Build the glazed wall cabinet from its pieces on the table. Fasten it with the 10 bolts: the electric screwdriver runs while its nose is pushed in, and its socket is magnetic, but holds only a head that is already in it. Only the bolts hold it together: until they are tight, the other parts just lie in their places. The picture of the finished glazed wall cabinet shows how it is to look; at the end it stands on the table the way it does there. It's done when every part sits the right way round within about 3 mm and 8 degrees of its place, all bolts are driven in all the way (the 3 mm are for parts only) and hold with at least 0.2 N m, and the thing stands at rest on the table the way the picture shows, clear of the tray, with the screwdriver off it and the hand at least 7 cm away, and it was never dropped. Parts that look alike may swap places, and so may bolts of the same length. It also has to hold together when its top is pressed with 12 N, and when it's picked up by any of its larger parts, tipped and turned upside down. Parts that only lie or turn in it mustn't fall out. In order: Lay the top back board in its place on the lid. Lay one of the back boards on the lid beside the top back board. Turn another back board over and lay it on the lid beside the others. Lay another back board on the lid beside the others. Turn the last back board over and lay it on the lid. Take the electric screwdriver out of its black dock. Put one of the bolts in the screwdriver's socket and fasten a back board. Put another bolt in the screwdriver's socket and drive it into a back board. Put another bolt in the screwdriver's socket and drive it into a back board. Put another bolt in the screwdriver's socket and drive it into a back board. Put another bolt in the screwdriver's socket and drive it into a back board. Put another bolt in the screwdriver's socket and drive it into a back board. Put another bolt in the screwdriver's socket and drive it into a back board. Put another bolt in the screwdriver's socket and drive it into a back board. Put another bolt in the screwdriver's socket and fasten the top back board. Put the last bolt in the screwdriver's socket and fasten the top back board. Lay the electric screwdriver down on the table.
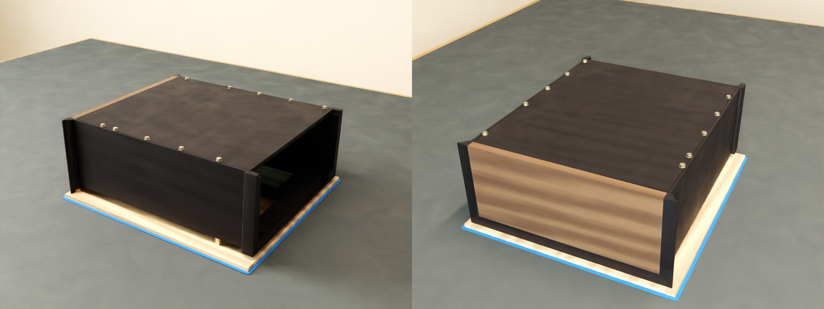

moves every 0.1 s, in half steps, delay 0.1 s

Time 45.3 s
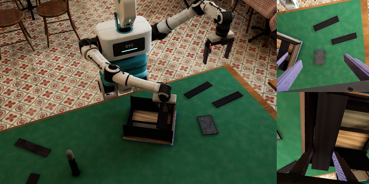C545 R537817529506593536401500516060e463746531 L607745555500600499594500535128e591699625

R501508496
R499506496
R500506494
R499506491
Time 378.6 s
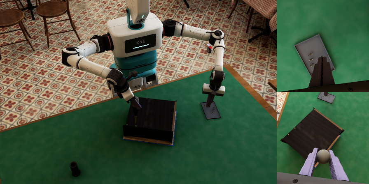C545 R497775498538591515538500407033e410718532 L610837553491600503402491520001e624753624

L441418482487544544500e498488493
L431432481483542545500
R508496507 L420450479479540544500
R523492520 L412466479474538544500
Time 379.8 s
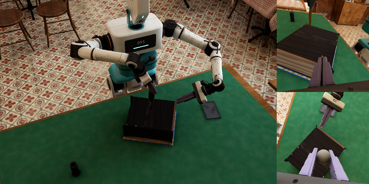C545 R521765518539591515537500407033e424708533 L552811537412547498484474595001e616769612

R567470550 L429488478466510533500
R557476543 L446494484473506525500
R540486531 L468498489482502515500
R520504517 L487498495
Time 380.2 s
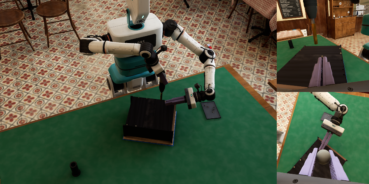C545 R535759529538591515537500407033e436703536 L536809531403523497496497600001e609780607

R506510506
R502506501
R500500500
hold
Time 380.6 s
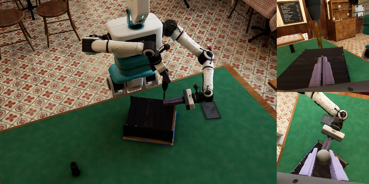C545 R538760532539591515537500407033e439703536 L535808531402521496496500600001e608781607

hold
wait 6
R500504500
R500516500
R498522499
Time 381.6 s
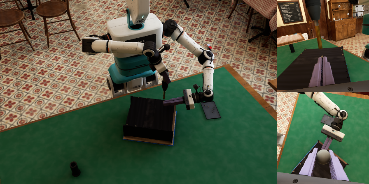C545 R538761532539591515537500407033e438703536 L535808531402521496496500600001e608781607

R498518499
R497514501
R499510502
R500506500
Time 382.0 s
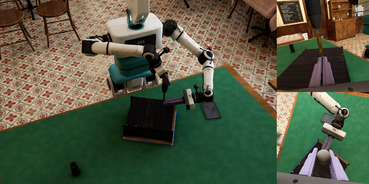C545 R538765532539591515538500407033e438705535 L535808531402521496496500600001e608781607

R501504498
R500502500
R500502500
R499504502
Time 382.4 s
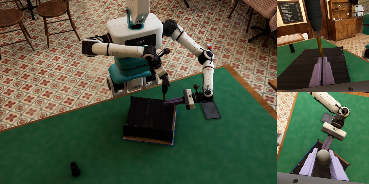C545 R538767532539591515537500407033e438705534 L535809531402521496496500600001e608781607

R500506500
R500508500
R500510500
R499510502 L498494499499500504500
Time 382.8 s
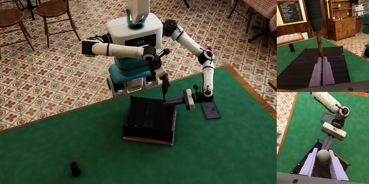C545 R538768532539591516537500407033e438705534 L535809531402522496496500600001e608781607

R499510502 L498492499500500506500
L498494499500500513500
R500508500 L496496499499502516500
L496496499499500521500
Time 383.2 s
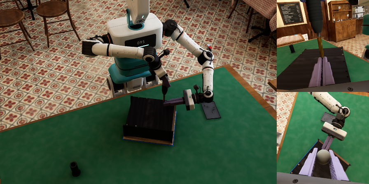C545 R538768532539591515538500407033e438706534 L535809531402518496496500600001e607782607

L496496499499500521500
L496496499499500515500
hold
R501500503
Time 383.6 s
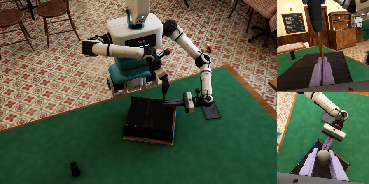C545 R538769532538591515537500407033e438706534 L534809531400506497497500600001e604787605

R501494503
R501494503
hold
hold
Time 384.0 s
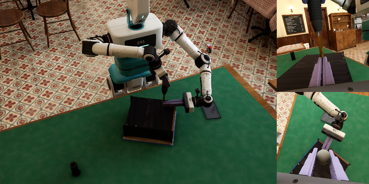C545 R538768532538591515537499407033e438705534 L534809530400505497497500600001e603787605

hold
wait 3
R502498501 L500500500499500502500
hold
hold
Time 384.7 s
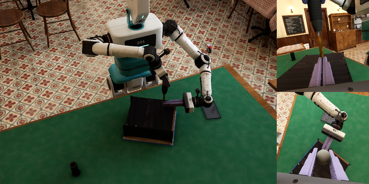C545 R538768532538591515538499407033e438705534 L534809531400504497497500600001e603787605

hold
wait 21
L500502500500498500515
L500502500500498500511
hold
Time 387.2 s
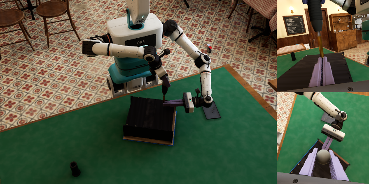C545 R538768532538591515538499407033e439705534 L534809531400504496496500600001e603787605

hold
hold
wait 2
L502500501
L508500501501502498500
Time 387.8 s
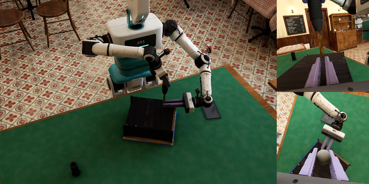C545 R539768532539591515537500407033e438705534 L534809530400504496496500600012e603787606

R500494500 L523498500
R497486501 L536500500501500498500
R496468505 L546502507506498489500
R495456509 L557506513510498476500e537458517
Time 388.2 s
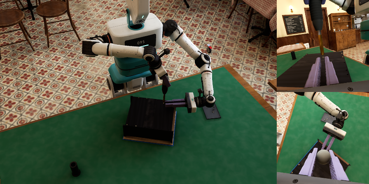C545 R538767532539591515537500407033e438705534 L539809530400505497497500600012e604786605

R491470520 L575510517513498462500
R482496534 L593514519515498455500
R473524550 L598514523516496453500
R466544562e465490509 L597512526517494451500
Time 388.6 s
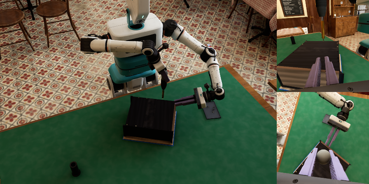C545 R536762536539591515537499407033e435702536 L555811534405531496493491599012e613775609

R466548562 L599510527517492449500
R469542553 L603510527517492451500
R480534535 L606512523515490450500
R489528515 L606514523513488449500
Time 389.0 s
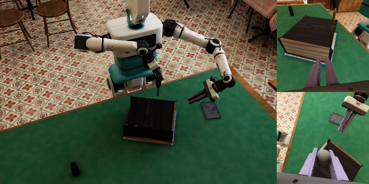C545 R529772549539591515537499407033e428700538 L578814540423564497482483597012e619763615

R494514504 L605512525513488449500
L604512525512486451500
R500498500 L592520521510486453500
L580536519507486454500e507480517
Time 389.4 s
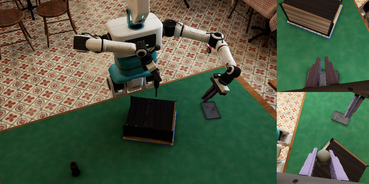C545 R528776551539591515537500407033e428701538 L602816545453588498466484593012e623754620

L575556517505486453500
L569570515505486453500
L556574510505488461500
L540568507501490471500
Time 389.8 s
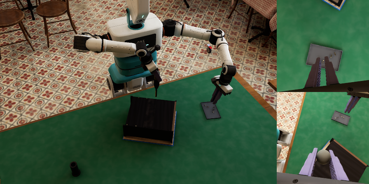C545 R528776552539591515537500407033e428701538 L619828549487599500452494587012e624753623

L521560505
L509548503499498496500
L504528501
hold
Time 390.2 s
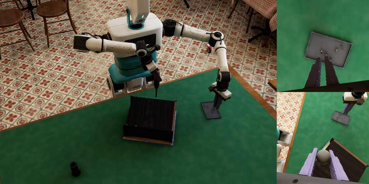C545 R528776552539591515538500407033e428701538 L625841550500600500447500585012e623756623

hold
hold
hold
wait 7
R497504501 L494504498
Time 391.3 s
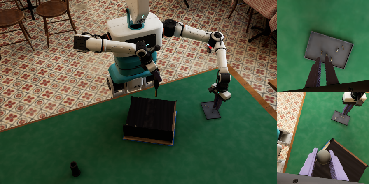C545 R528776552539591515538500407033e428701538 L625842550501600500447500585012e623757623

R494512500 L485510493
R494514498 L479514488
R496512499 L479514487
R498508499 L483514488
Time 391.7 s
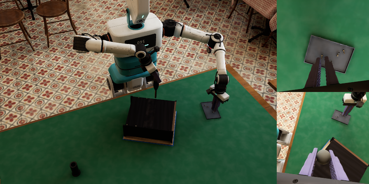C545 R527778551539591515538500407033e427701537 L621844548501600500447500585012e622758621

R500504500 L487512489
R500502500 L492510493
L497510497
R498500499 L498508499
